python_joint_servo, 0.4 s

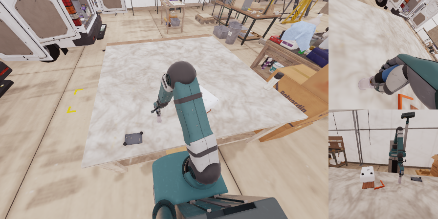R joints -12 42 116 -6 -5, 554 120 139, -12 -8 -99, 95 28 -14, 31, tips 15 24 124, 24 70 125, 6 70 125. Torso joints 720. Base. Camera 12 161 903, 59 -10 -80, -17 -99 0
arm.servo_j([-0.214, 0.725, 2.016, -0.107, -0.087])
arm.gripper.move(0.031)
arm.move_thumb(0.015, 0.024, 0.124)
arm.move_index(0.024, 0.070, 0.125)
arm.move_middle(0.006, 0.070, 0.125)
torso.move(0.720)
base.move(0.000, 0.000, 0.000)

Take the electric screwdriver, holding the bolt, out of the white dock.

arm.servo_j([-0.213, 0.737, 2.014, -0.114, -0.089])
arm.gripper.move(0.016)
arm.move_thumb(0.015, 0.030, 0.123)
arm.move_index(0.023, 0.066, 0.125)
arm.move_middle(0.006, 0.068, 0.124)
